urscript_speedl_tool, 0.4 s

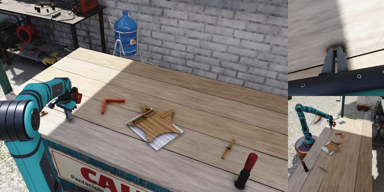R -422 941 1018, -1 100 0, -88 -1 48, 7. Base. Camera 1732, 1 61 79, 100 -2 0

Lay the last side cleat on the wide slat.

speedl(in_tool([-0.076, -0.176, -0.033, 0.00, 0.01, 0.62]), a=5)
rq_move(255)
set_base([0.000, 0.000, 0.000])
